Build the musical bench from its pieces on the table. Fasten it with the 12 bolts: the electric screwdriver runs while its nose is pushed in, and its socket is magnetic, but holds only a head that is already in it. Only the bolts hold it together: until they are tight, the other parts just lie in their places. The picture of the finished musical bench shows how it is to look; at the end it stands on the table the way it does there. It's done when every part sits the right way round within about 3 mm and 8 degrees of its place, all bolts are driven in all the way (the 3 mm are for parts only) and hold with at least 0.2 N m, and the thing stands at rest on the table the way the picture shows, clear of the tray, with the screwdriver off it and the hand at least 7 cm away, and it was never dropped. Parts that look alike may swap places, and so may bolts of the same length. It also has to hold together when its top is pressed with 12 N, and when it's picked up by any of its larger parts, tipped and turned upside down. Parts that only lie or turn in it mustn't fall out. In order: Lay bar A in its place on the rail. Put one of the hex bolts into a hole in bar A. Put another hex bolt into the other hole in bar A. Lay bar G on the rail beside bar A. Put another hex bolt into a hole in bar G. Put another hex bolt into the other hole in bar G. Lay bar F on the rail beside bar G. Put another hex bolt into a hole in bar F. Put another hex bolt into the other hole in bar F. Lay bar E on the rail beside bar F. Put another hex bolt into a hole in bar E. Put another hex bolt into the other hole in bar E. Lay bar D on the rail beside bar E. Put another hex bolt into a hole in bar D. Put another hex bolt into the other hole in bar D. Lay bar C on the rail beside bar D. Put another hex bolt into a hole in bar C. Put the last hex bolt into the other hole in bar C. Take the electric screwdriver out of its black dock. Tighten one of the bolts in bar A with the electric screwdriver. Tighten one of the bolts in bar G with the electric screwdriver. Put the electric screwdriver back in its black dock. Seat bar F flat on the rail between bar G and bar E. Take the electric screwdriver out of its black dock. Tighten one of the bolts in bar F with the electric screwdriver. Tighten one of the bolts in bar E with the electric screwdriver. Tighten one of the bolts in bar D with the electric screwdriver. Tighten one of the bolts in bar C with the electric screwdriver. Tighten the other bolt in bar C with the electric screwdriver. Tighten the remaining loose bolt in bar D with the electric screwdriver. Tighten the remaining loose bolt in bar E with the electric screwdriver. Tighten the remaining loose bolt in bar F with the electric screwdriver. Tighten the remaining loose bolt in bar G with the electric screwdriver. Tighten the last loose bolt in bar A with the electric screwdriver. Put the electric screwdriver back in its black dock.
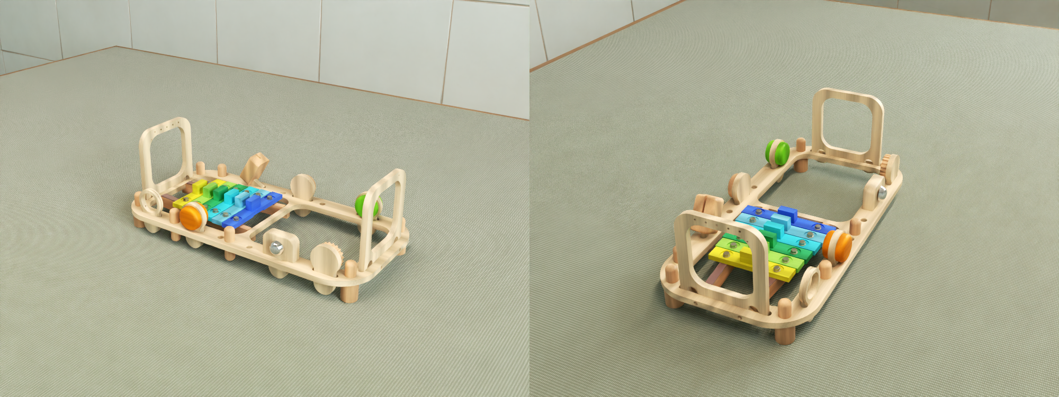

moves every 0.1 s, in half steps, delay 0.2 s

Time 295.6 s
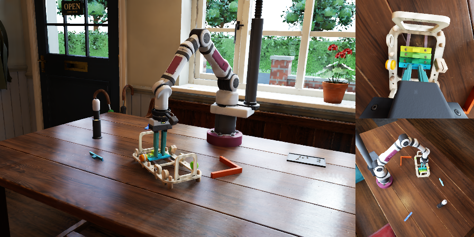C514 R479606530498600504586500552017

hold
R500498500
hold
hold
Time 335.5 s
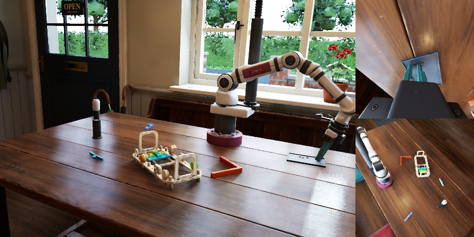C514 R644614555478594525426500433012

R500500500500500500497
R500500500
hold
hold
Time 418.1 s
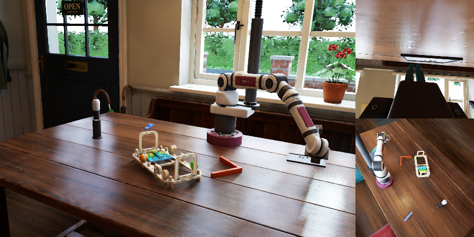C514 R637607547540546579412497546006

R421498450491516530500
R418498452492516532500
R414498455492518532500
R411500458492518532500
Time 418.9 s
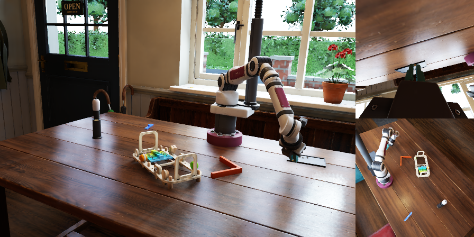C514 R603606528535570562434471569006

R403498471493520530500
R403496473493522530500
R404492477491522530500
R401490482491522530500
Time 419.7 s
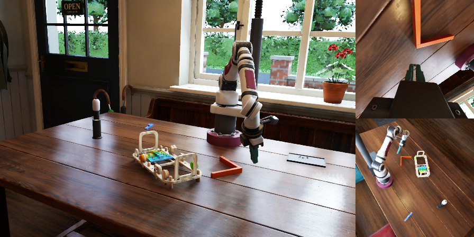C514 R562603518520588543477461589006

R398488501491524528500
R401484504491524528500
R404482508491526526500
R403482512491526526500
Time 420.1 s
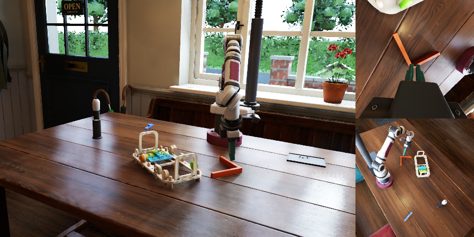C514 R541600517511593535501465594006

R401480515491526526500
R400482519491526526500
R400486523491526526500
R403492526491526526500
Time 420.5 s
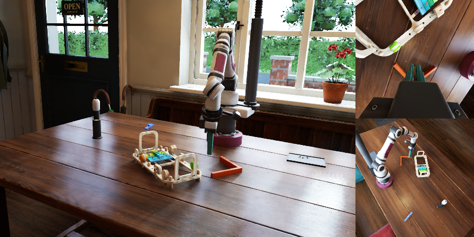C514 R520596520500596527524474593006

R405496526489526527500
R408500530488526525500
R411506535488526523500
R434526529491520518500
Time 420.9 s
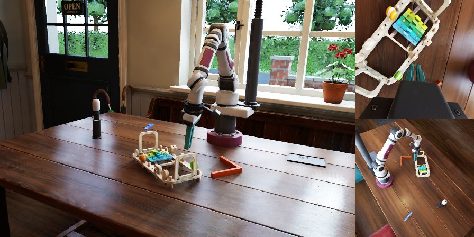C514 R500595525488597520546487588006

R462546515496510511500
R485548507499504506500
R496536503
R500518502
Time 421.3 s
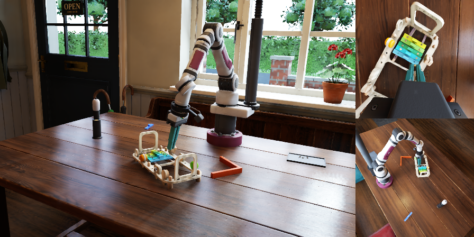C514 R489600530481597517557496582006

R500506500
hold
hold
hold
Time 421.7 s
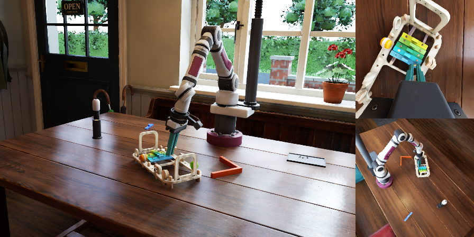C514 R488605531480596517557497582006

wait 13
R502502498500498502500
R502504498501496504500
R502504500501494504500
hold
R500502500500498500500
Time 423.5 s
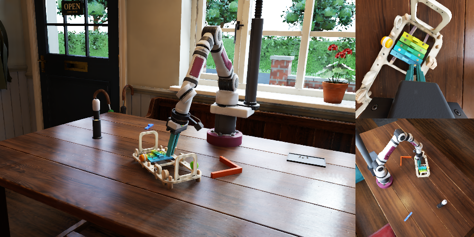C514 R489605530478596517556498583006

hold
R500500500
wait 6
R500504500
R500508500
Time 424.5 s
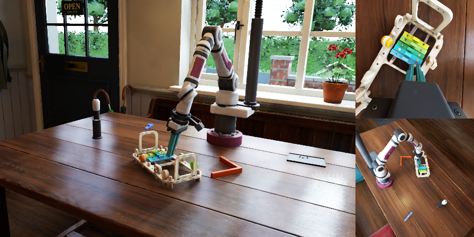C514 R489605530478596517554498584006

R500508500
hold
R500502500
hold
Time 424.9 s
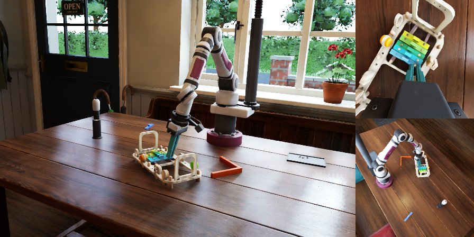C514 R489607530477596517554498584006

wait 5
R500500500500500500515
R500500500500500500506
hold
hold
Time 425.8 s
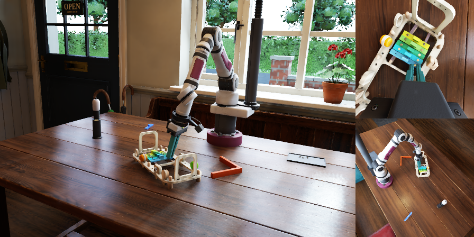C514 R489607530477596517554498584007

hold
hold
hold
hold
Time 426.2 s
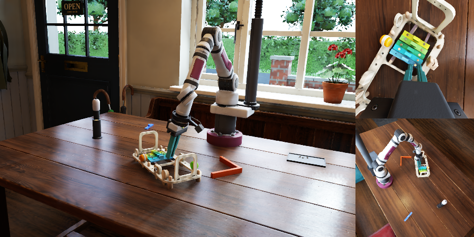C514 R489607530478596517554498584012

hold
hold
hold
hold
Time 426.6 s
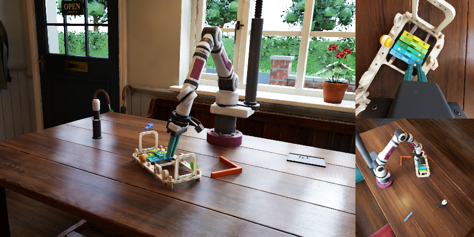C514 R489607530478596517554498584012

hold
hold
hold
hold
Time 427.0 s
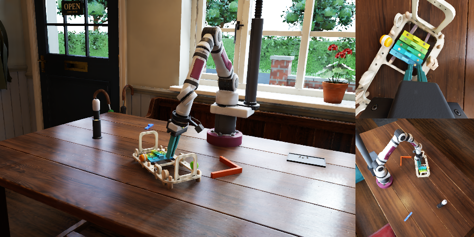C514 R489607530477596517554498584012

hold
hold
hold
hold
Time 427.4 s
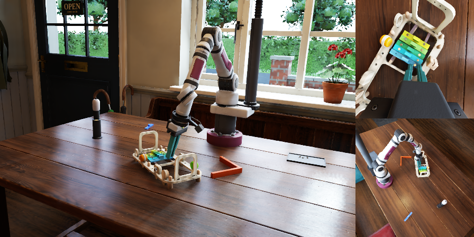C514 R489607530478596517554498584012

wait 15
R500498500
R500480500
R502460498
R517444493499496496500
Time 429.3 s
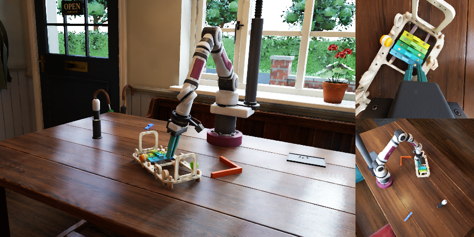C514 R489606530478596517554498584012

R538440485500490492500
R565462478501484486500
R591492473502478479500
R605508472502476477500
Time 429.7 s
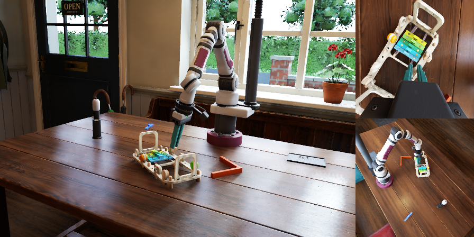C514 R496595527481597515548496587012

R609512475502474477500
R610514481501476475500
R609518486501476475500
R608518492501476475500
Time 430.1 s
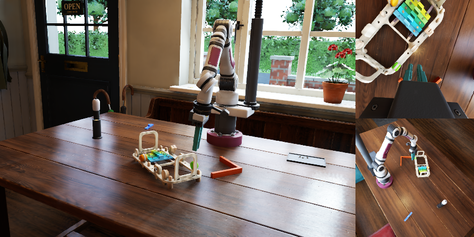C514 R516596523492599514533489594012

R611518497500474476500
R612518501500476478500
R612516501502476477500
R613514505502476477500
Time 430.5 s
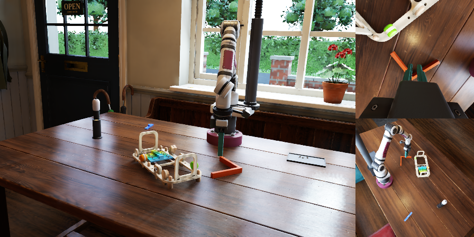C514 R542600521506599515511484598012

R612514510500476476500
R609514516500476476500
R608512520502476477500
R608508524502476477500
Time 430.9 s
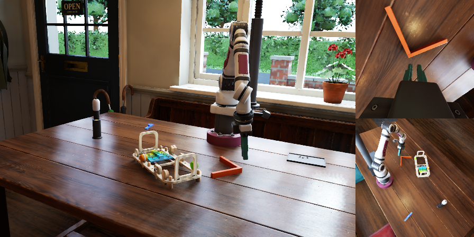C514 R565603523517597518491483598012

R607506529500476476500
R604506535500478476500
R601504540502478477500
R600504546502478477500
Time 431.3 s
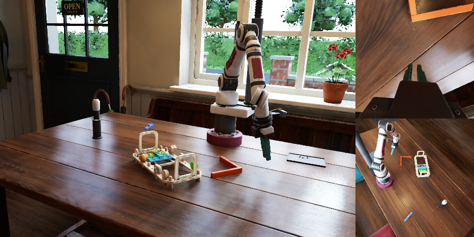C514 R584604528526594521474485596012

R599504551500478478500
R597504553500478478500
R594504556500478478500
R593504560500478480500
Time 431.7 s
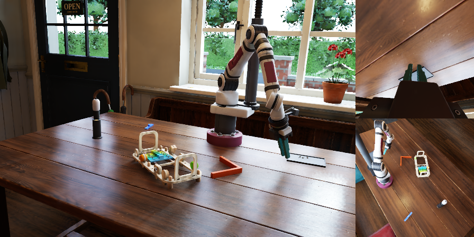C514 R605605538535590527457490590012

R591504564500478480500
R578508559501480482500
R561512552501484484500
R536520532
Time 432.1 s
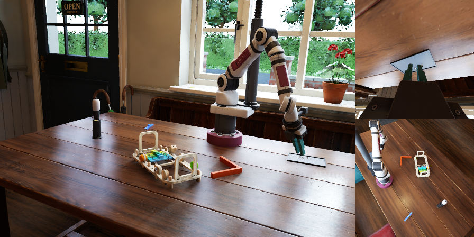C514 R626607552542584534441497581012

R515526514
R503518504500500498500
R500508500
hold
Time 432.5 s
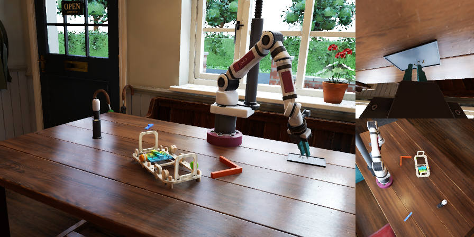C514 R631611557544582536438500578012

hold
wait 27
R505500505
R517502517
R524506522
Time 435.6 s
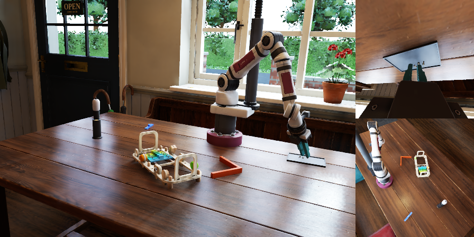C514 R631611557545582535438500578012

R521510516
R514512508
R507512503
R502508500
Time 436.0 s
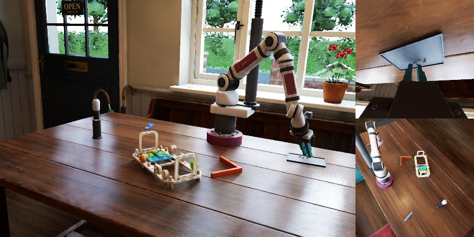C514 R635613560545582535438500578012

hold
R500500500500500498495
hold
hold
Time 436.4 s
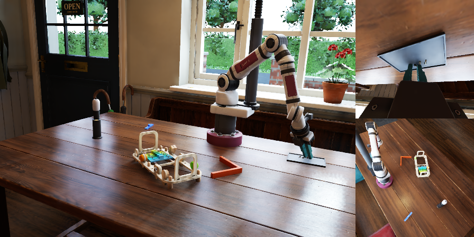C514 R636614560545582535438500578008

R500500500500500500497
hold
hold
R498500500500500500505
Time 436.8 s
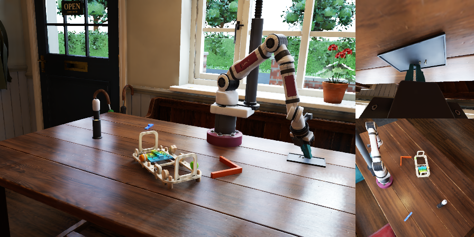C514 R636614560545582535438501578006

hold
R500500500
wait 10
R504498499
R511492502
R515492503
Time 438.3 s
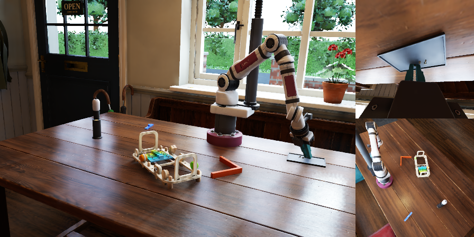C514 R635614560545582535438501578006

R508502500
R502508500
hold
R500502500500500500514
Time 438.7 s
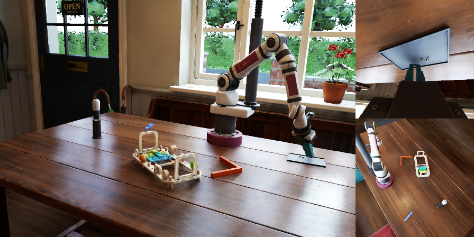C514 R637614561545582535438501578006

R500500500500500502506
hold
R500500500500500500500
hold
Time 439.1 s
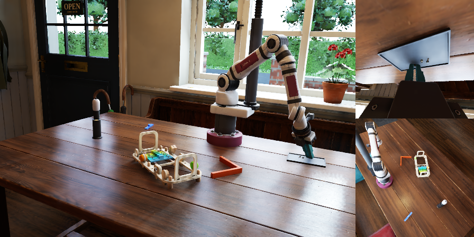C514 R637614561545582535438500578012

hold
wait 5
R500490500502496498500
R499478496506492497500
R499480492511484494500
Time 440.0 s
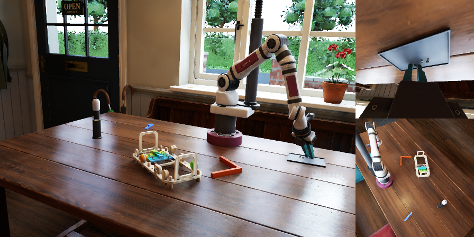C514 R637614561545582536438500578012

R498492488515476491500
R495500487518472488500
R495500487520472488500
R495500487520470488500
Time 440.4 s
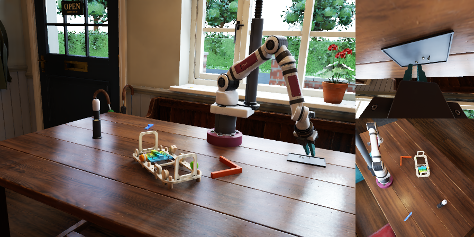C514 R637611559543576548427498569012

R495500485518470488500
R495500485518470488500
R495502487520470488500
R495502487520472486500
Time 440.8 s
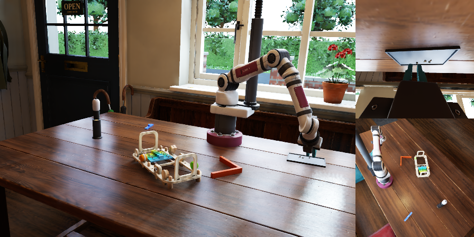C514 R636611556536564568414496550012

R495500487520472486500
R496500489516474489500
R498500490515480491500
R499500494511486494500
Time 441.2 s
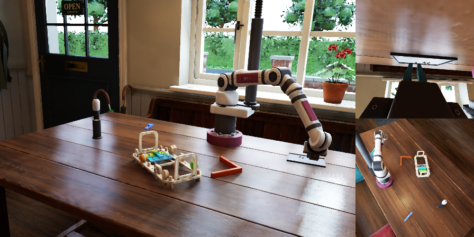C514 R635611553525550583405498530012

R499500496507492497500
R502500500504496497500
R502500500
hold
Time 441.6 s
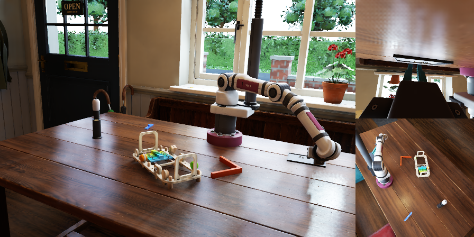C514 R635611552519544588402500521012

hold
hold
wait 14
R501500504
R502502512498504500500
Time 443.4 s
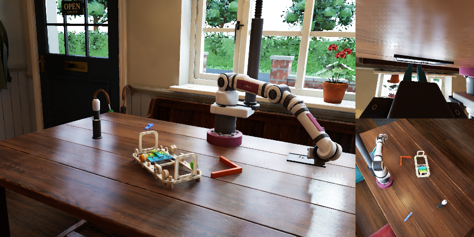C514 R635611552519543588402501520012

R504502524498506502500
R507500535500510502500
R507502539500510500500
R506506531500508500500
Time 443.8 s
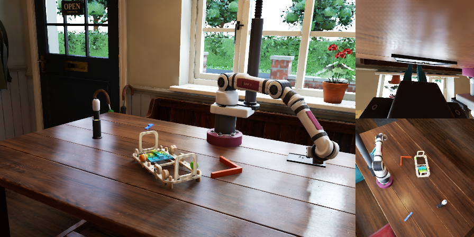C514 R636611557522544587403500525012

R503510518500506500500
R501512508
R498510502
R500506500
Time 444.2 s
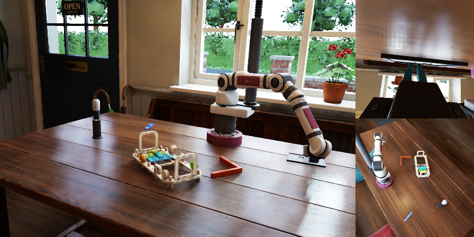C514 R637613561526544586404500529012

R500502500500500500488
hold
hold
hold
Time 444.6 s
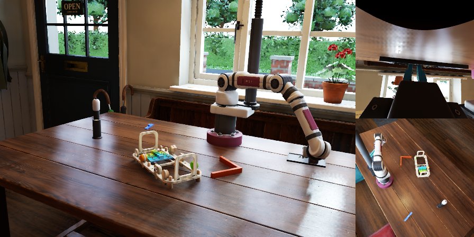C514 R637613561527544586404500529009

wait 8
R499498496
R496492491
R496486489
R498486488
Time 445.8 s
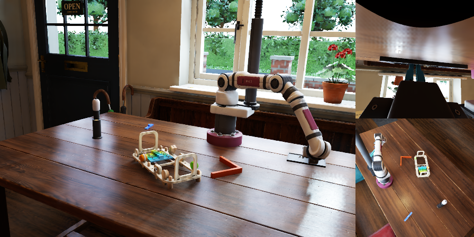C514 R636613560527544586404500529006

R499490492
R499496496
hold
R500500500
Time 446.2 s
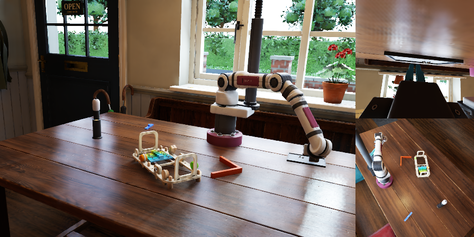C514 R636611559526544586404500529006

hold
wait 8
R498494498
R494480491499502504500
R486472478498506509500
